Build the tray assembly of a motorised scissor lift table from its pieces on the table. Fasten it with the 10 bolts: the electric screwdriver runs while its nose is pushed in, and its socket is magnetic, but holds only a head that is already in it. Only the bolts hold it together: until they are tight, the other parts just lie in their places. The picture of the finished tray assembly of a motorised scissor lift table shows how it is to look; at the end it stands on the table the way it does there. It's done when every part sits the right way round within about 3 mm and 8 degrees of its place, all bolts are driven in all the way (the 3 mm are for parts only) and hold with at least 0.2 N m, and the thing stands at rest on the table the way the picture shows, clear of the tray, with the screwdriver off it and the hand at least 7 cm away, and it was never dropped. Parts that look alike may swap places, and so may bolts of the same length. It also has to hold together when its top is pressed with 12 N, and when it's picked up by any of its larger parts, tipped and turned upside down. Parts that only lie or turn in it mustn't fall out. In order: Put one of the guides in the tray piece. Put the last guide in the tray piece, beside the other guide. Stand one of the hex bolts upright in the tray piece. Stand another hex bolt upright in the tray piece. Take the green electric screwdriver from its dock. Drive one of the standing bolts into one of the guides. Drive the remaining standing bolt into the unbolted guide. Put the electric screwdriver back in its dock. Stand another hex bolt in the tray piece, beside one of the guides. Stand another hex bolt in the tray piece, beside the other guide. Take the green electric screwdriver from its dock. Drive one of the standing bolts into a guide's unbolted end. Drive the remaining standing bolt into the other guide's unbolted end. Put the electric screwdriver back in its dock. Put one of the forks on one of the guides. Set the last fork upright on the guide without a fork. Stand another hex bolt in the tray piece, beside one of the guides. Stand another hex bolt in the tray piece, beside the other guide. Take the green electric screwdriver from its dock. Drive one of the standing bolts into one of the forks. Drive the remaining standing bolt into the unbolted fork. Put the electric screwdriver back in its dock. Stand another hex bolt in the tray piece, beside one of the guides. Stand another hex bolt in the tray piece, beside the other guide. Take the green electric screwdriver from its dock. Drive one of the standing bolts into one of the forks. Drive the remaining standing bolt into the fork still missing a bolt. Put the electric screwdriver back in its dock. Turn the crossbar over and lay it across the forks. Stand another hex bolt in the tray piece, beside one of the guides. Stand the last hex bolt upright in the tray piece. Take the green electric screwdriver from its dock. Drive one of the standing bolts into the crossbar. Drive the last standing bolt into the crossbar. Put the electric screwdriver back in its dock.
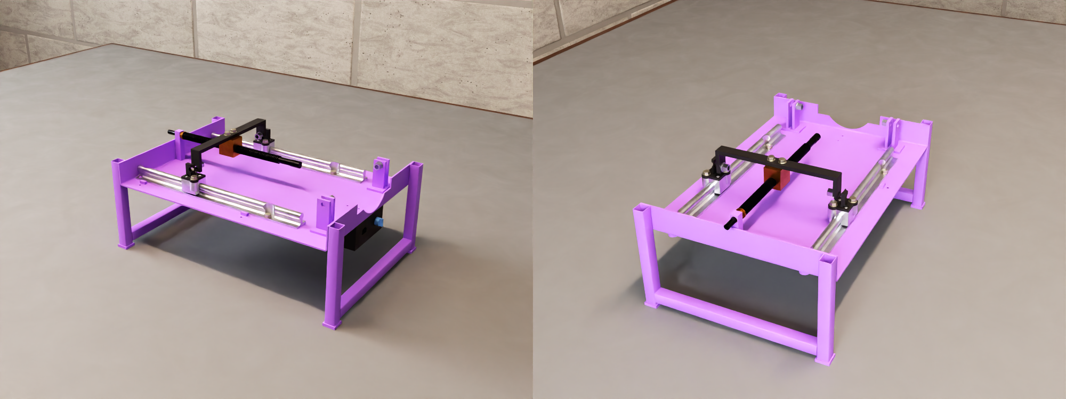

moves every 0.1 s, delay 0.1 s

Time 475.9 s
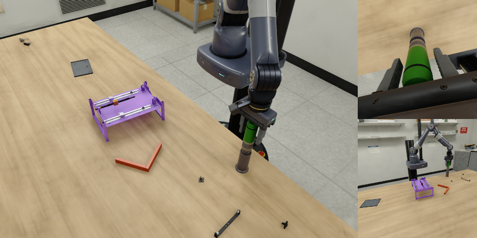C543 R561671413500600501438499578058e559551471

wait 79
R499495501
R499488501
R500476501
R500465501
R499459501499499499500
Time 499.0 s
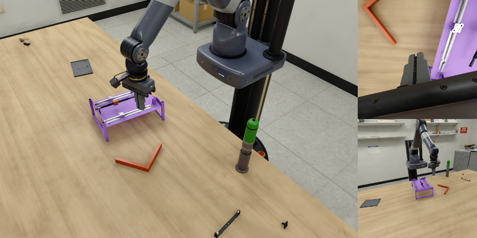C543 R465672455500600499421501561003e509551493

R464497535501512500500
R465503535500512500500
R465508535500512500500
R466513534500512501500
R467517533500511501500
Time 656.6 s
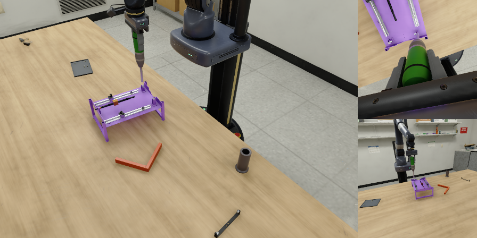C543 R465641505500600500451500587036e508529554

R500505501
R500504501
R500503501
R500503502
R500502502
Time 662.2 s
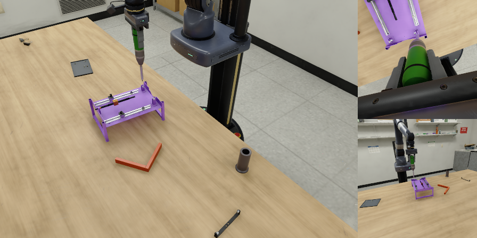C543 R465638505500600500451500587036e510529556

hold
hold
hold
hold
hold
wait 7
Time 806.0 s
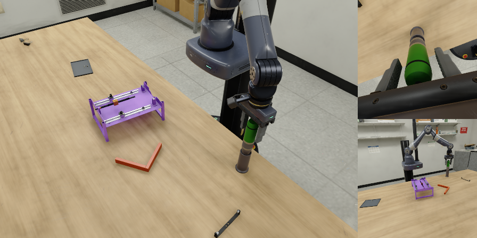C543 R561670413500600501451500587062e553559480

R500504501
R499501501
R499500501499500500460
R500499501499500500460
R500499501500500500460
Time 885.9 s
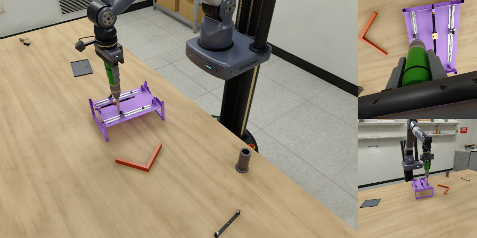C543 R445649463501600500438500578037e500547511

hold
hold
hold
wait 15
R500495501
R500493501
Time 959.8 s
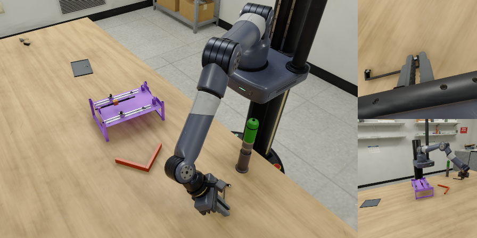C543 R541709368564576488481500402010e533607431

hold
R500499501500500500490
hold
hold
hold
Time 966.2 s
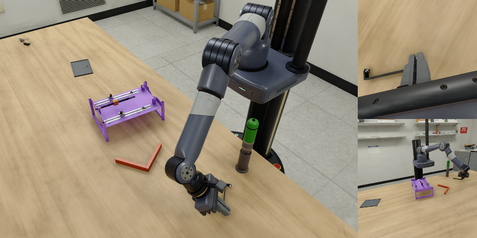C543 R541708368564576488481500402002e533607431

R500484501
R500480502
R500479502
R500482502
R500488501
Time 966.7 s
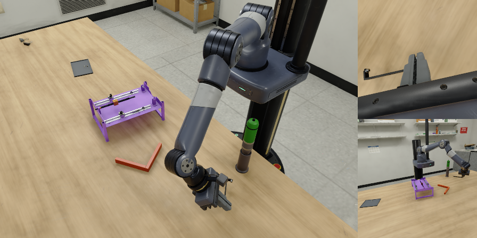C543 R541699368564576488481500402002e533599432

R501493501
hold
hold
hold
hold
B500498500
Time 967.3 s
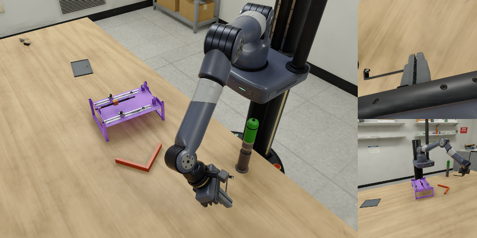C543 R541697368564576488481500402002e534597432

B500490500
B500478500
B500465500
B500455500
B500447500
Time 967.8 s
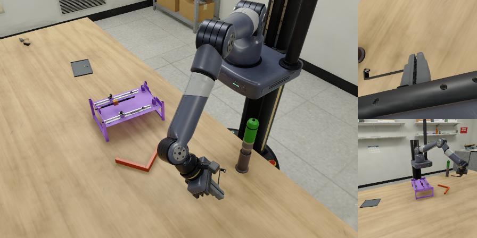C543 R533697379564576488481500402002e525597444

B500441499
B500438499
B500437500
B500438500
B500443500
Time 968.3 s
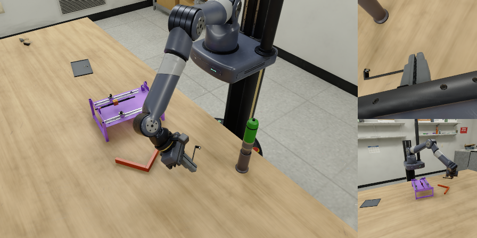C543 R512697406564576488481500402002e505597471

B499450500
B499459500
B500469499
B500481499
B500492500
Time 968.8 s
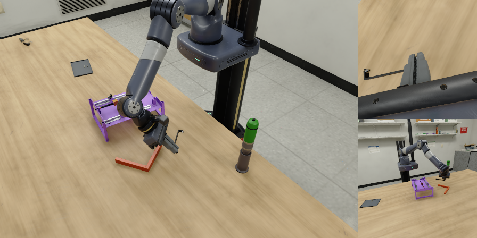C543 R500697423564576488481500402002e493598487

R501499500
hold
hold
hold
hold
hold
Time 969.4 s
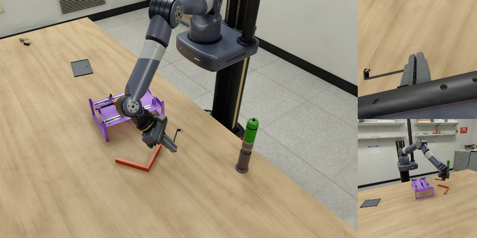C543 R500697423564576488481500402002e493597487

hold
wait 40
R499498502502500501500
R497497504504500504500
R495496507506500507500
R493495509509500509500
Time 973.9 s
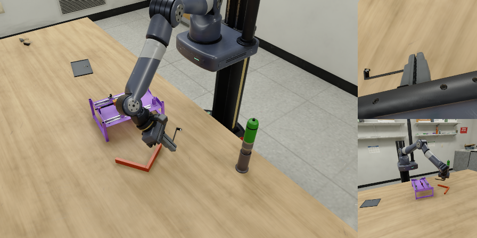C543 R499696424560580492481505402002e494595487

R490493511511500511500
R489492512512500513500
R489492513513500514500
R489492513512500514500
R488491512511499515500
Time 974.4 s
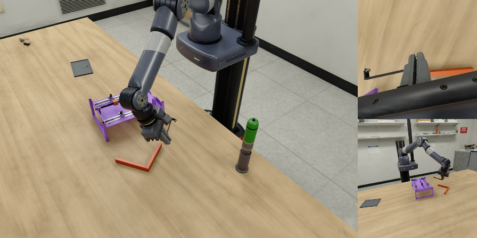C543 R493692430539591511477522405002e498590487

R488492513511499515500
R487492513510499516500
R487492513509499516500
R487492513509498517500
R486492513508497517500
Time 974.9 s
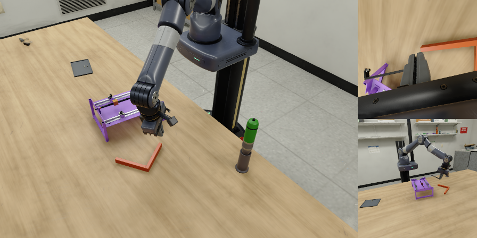C543 R486689437511595530471532410002e504586486

R486493513507497517500
R486494513506496517500
R487494512505495517500
R486493513504495517500
R486492513503494517500
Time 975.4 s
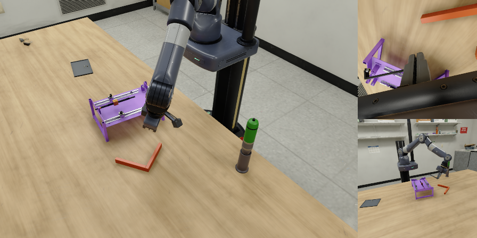C543 R478685443478589540468532411002e510582485

R485493513502493517500
R485492512501491517500
R485492512501490516500
R484492513500490516500
R484493512498489515500
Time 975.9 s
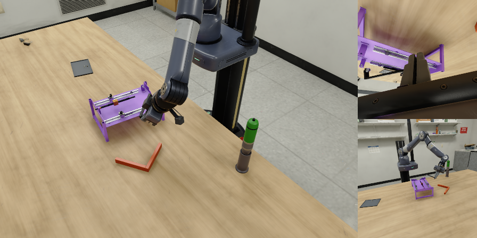C543 R469682450445576535474524406002e515576487

R484493512497487513500
R483492512497486512500
R483491512496486510500
R484493511496485509500
R485494511496484507500
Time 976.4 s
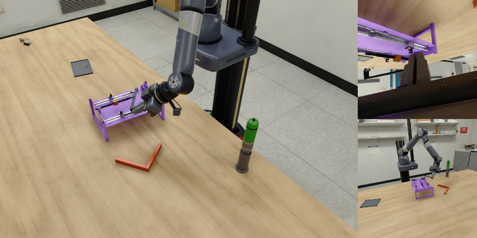C543 R460678455424564512496514401002e515568491

R487496510496484505500
R488498511496484503500
R489500510496484501500
R489500509496485500500
R490501508497486499500
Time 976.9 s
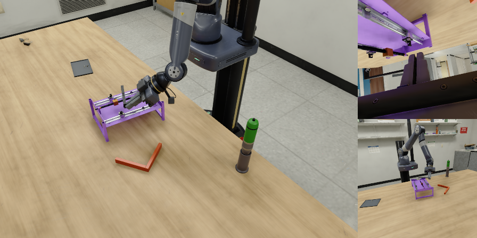C543 R453678461422560484526507404002e509563497

R490501508498486498500
R491502509498487497500
R492503509499488497500
R494504506500490497500
R496507504500494498500
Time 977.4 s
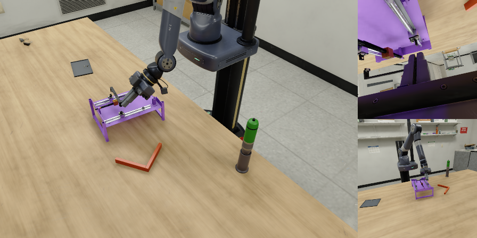C543 R449680464431564465547503412002e499560503

R499509502499497499500
R500507501
R500503501
hold
hold
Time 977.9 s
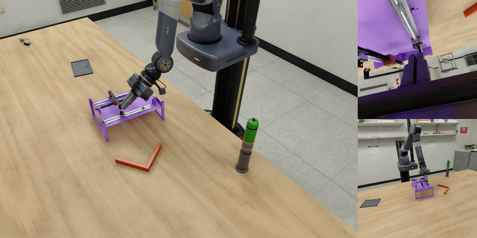C543 R449683465433564463550502413002e497563502

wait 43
R500500501
hold
R501501502501500500500
R501503502
R501504502501501500500
R500504502502501500500
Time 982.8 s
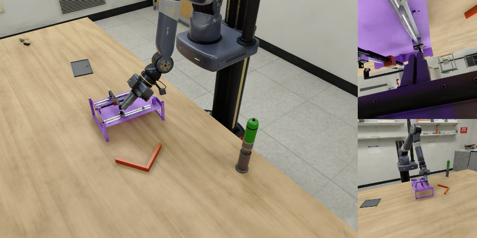C543 R449684465433565464549503413002e497564501

R500503502
R500503502
R500502501
R500502501
R500501501
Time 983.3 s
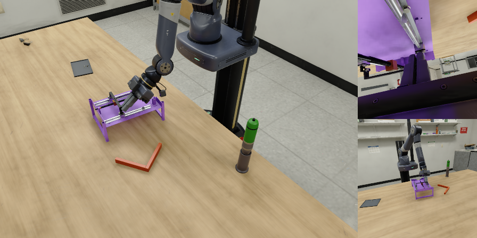C543 R449686465433565465549504413002e497565500

R500501500
hold
R501500501
hold
hold
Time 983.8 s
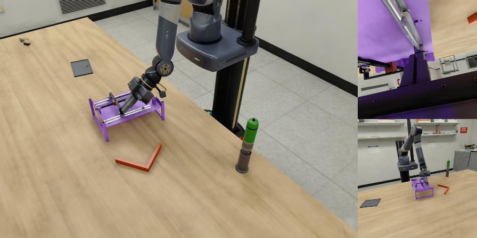C543 R449687465432565465549504413002e497566500

hold
hold
hold
hold
hold
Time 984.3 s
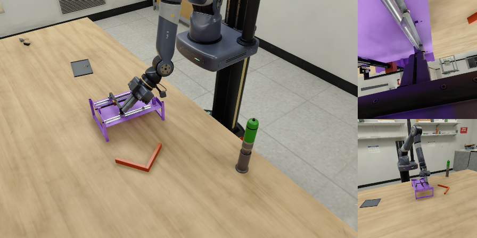C543 R449687465432565465549504413002e497566500

hold
hold
hold
hold
hold
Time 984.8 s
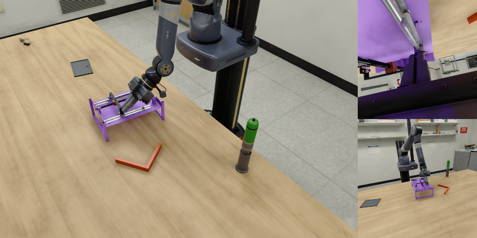C543 R449687465432565465549504413002e497566500

hold
hold
hold
hold
hold
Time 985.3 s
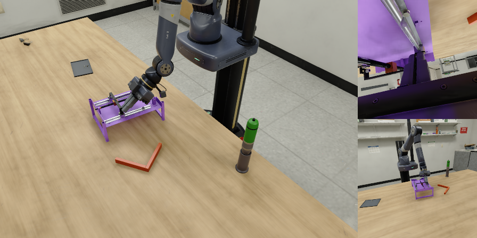C543 R449687465432565465549504413002e497566500

hold
hold
hold
hold
hold
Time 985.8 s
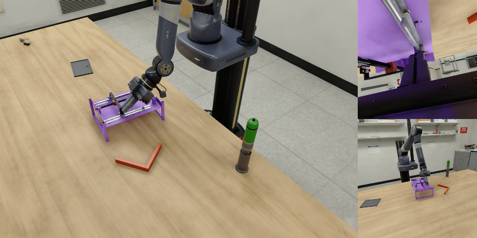C543 R449687465432565465549504413002e497566500

hold
R500499501
hold
R500498502499500500500
hold
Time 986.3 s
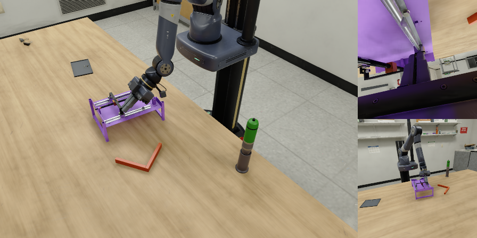C543 R449687465433565465549504413002e497566500

R499498501
R499499500
hold
R500501501
hold
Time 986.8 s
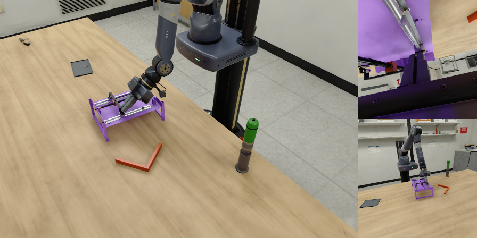C543 R449687465433565465549504413002e496566500

hold
hold
hold
hold
hold
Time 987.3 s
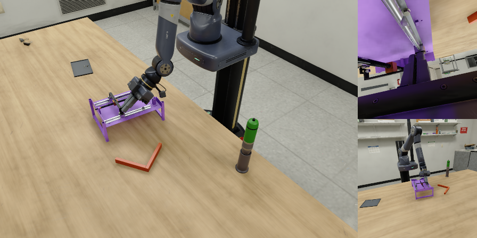C543 R449687465432565465549504413002e496566500

hold
hold
hold
hold
hold
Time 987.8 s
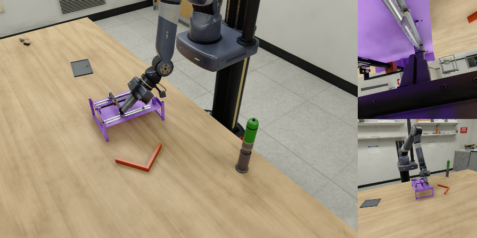C543 R449687465432565465549504413002e496566500

hold
hold
hold
hold
hold
